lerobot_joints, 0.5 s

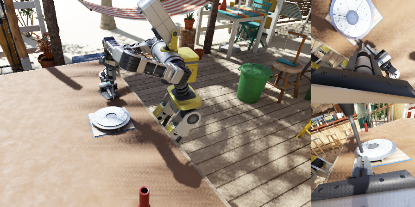R joints 54 52 -83 97 -22 49 -103, 381 -51 78, -13 98 -17, 99 13 -4, 7. L joints 114 12 -96 96 -67 86 -60, 379 -19 224, 0 0 -100, 62 -79 0, 33. Torso joints 331. Base. Camera 498 1232 873, -25 -79 -55, -96 28 4
{"right_j1.pos": 54.4, "right_j2.pos": 51.9, "right_j3.pos": -83.1, "right_j4.pos": 97.5, "right_j5.pos": -22.4, "right_j6.pos": 48.5, "right_j7.pos": -102.8, "right_grip.pos": 7, "left_j1.pos": 113.9, "left_j2.pos": 11.8, "left_j3.pos": -96.5, "left_j4.pos": 95.9, "left_j5.pos": -66.6, "left_j6.pos": 86.4, "left_j7.pos": -59.9, "left_grip.pos": 30, "t1.pos": 331.1, "forward.pos": 0.0, "left.pos": 0.0, "turn_left.pos": 0.0}

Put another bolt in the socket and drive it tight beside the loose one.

{"right_j1.pos": 77.5, "right_j2.pos": 62.0, "right_j3.pos": -101.7, "right_j4.pos": 108.9, "right_j5.pos": -44.5, "right_j6.pos": 43.5, "right_j7.pos": -56.3, "right_grip.pos": 8, "left_j1.pos": 114.3, "left_j2.pos": 21.1, "left_j3.pos": -98.3, "left_j4.pos": 104.6, "left_j5.pos": -67.7, "left_j6.pos": 85.2, "left_j7.pos": -60.9, "left_grip.pos": 21, "t1.pos": 330.7, "forward.pos": -0.1, "left.pos": 0.0, "turn_left.pos": 0.0}
